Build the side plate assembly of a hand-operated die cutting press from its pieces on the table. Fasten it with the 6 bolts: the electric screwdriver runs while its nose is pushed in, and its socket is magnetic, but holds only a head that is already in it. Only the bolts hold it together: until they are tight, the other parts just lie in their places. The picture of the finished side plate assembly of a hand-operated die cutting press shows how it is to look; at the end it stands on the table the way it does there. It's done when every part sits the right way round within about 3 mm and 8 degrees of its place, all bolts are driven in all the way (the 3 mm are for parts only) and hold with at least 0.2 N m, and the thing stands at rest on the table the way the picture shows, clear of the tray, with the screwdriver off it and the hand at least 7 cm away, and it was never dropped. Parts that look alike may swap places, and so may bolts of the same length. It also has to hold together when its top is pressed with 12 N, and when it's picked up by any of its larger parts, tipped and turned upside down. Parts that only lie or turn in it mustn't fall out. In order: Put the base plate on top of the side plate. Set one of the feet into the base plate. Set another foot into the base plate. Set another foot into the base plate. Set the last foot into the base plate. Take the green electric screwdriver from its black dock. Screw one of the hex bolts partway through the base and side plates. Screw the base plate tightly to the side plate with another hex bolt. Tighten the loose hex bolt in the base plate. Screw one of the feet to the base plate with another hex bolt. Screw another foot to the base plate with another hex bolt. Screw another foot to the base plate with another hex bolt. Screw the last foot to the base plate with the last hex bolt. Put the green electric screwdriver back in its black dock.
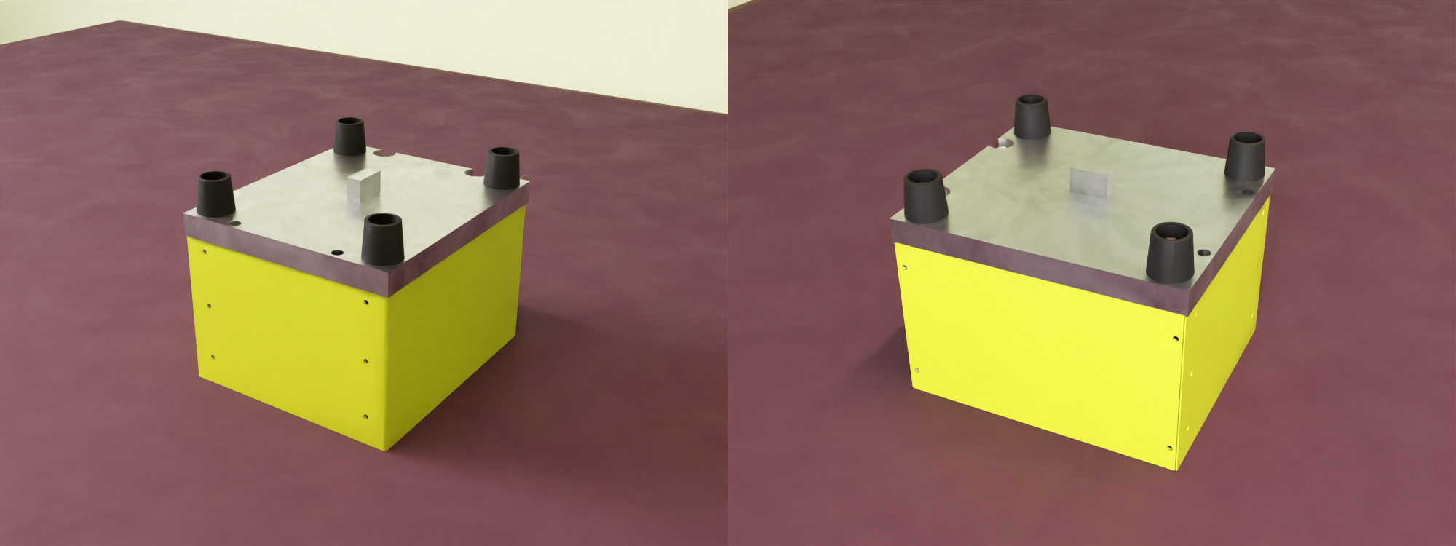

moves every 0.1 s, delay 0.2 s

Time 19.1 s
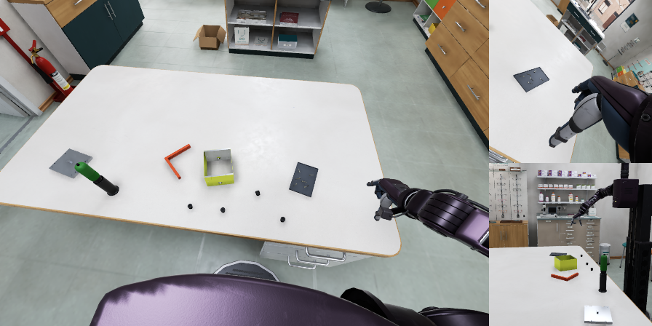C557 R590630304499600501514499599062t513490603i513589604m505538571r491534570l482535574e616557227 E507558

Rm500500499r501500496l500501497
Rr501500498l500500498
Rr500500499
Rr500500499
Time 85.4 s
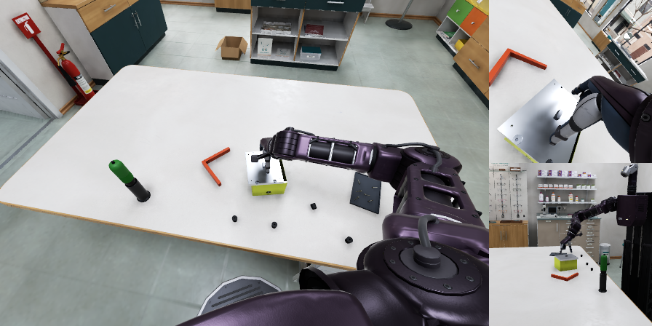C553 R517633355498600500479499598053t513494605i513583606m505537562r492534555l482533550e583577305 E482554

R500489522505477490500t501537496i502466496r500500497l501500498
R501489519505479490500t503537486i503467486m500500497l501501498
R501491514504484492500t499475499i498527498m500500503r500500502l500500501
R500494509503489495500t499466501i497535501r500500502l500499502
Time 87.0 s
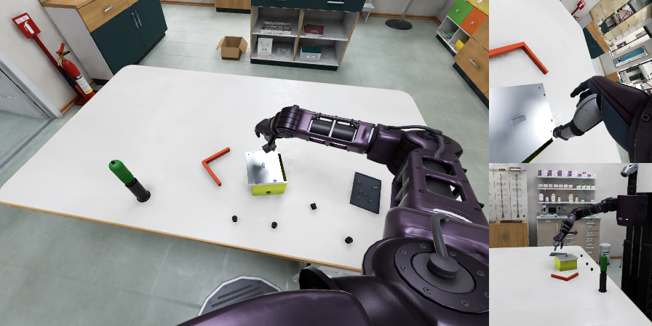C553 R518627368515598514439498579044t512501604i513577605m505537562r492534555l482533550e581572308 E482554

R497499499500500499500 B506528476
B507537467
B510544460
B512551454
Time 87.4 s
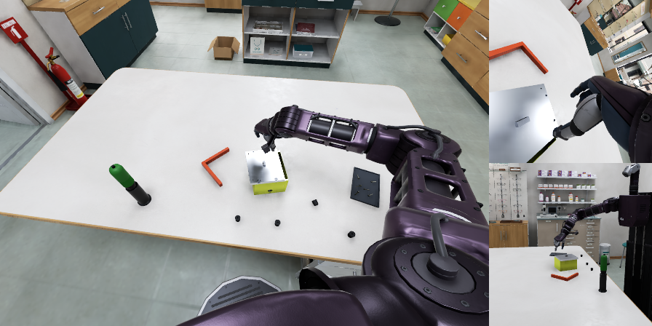C553 R517627368516598514439499579044t512501604i513577605m505537562r492534555l482533550e580572308 E482554

B513557449
B514562445
B515565443
B516566442
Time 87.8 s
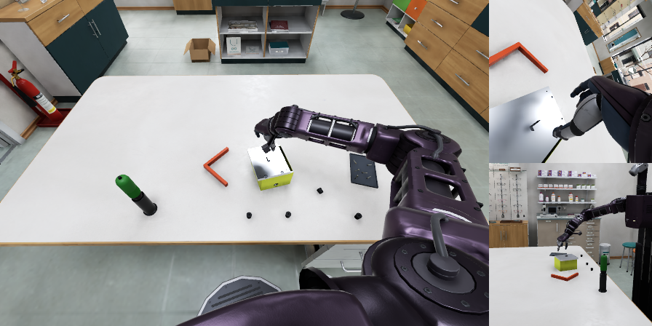C553 R518627368516598514439498579044t512501604i513577605m505537562r492534555l482533550e581572309 E482554

B516566441
B516564442
B515561445
B513558449
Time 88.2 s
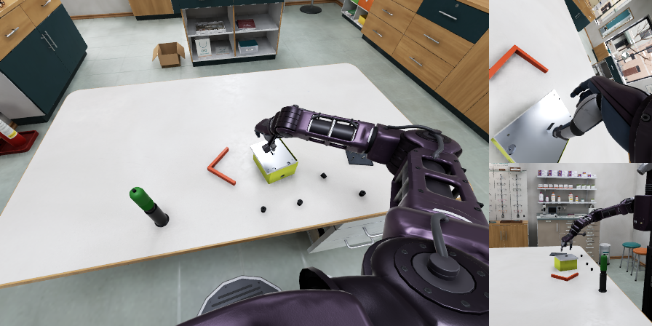C553 R518627368516598514439499579044t512501604i513577605m505537562r492534555l482533550e582572309 E482554

B511550456
B510543462
B508535468
B505526476
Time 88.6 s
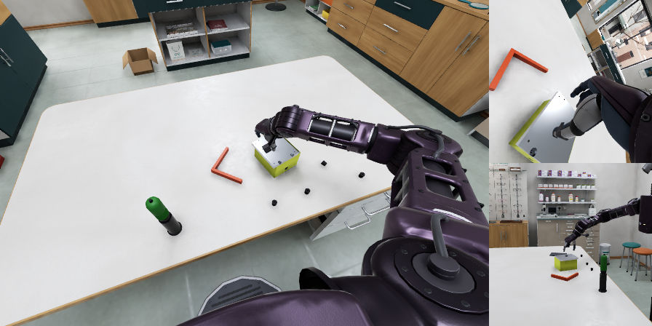C553 R519626368516598514439499579044t512501604i513577605m505537562r492534555l482533550e582572309 E482554

B503517485
B501508494
hold
hold
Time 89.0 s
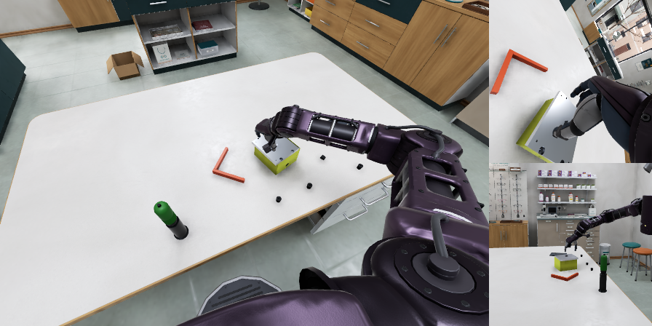C553 R519627368516598514439499579044t512501604i513577605m505537562r492534555l482533550e582572309 E482554

hold
hold
hold
hold
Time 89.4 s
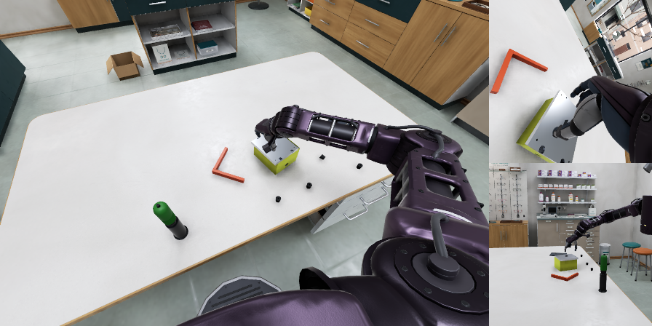C553 R518627368516598514439499579044t512501604i513577605m505537562r492534555l482533550e581572308 E482554

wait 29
R499500499
R498503499
R497507498
R496512497
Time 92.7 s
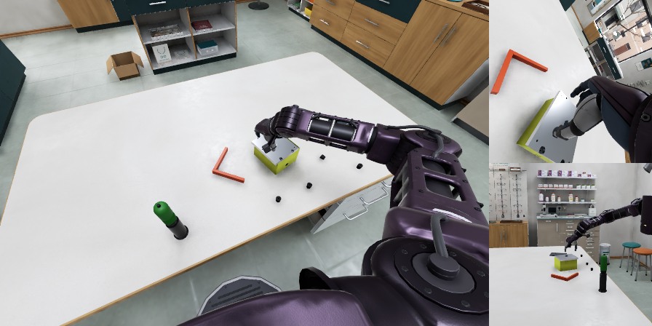C553 R518627368516598514439499579044t512501604i513577605m505537562r492534555l482533550e581572308 E482554

R494516497500499500500
R493518497
R493519496
R495517497
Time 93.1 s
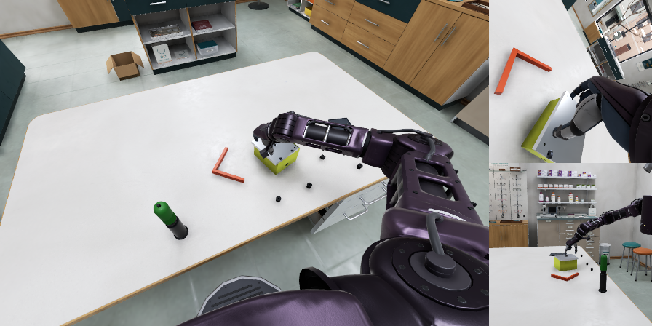C553 R516632367516598514439499579044t512501604i513577605m505537562r492534555l482533550e580575309 E482554

R497515498
R499513499
R500512499
R500510500
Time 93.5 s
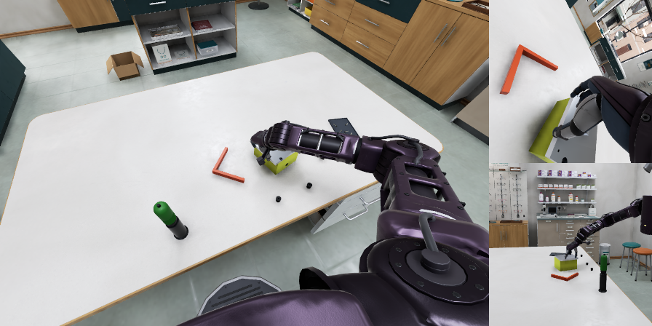C553 R515640366515598514438499579044t512501604i513577605m505537562r492534555l482533550e577579308 E482554

R501507500
R502504501
R502502502
R503501502
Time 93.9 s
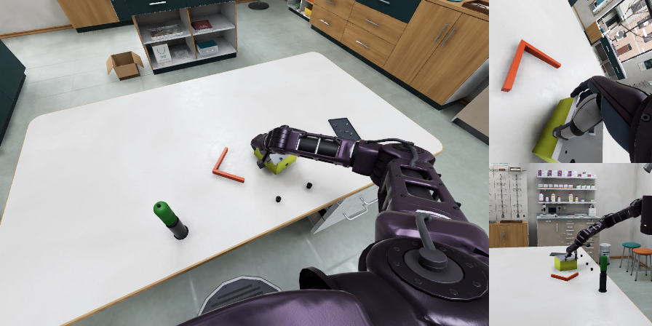C553 R515643367515598514439499579044t512501604i513577605m505537562r492534555l482533550e577581308 E482554

R503500502
R504499503
R504499504
R504499504
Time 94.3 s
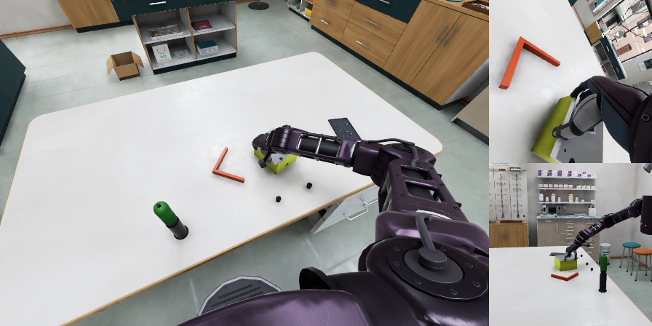C553 R517644368515598514438499579044t514501604i513577605m505537562r492534555l482533550e577580308 E482554

R504499503
R503500502
R503500501
R502500501
